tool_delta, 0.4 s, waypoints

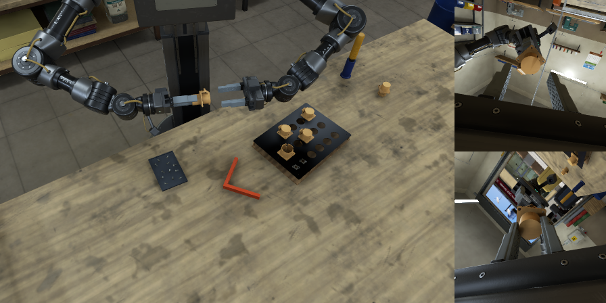R -87 773 780, 98 1 19, -12 83 55, 32. L 9 775 801, -98 0 -19, 19 0 -98, 56. Base. Camera 1047, 2 80 60, 100 -3 0

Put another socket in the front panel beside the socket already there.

R499501502501499500469 L501500541498502499500 B500500500
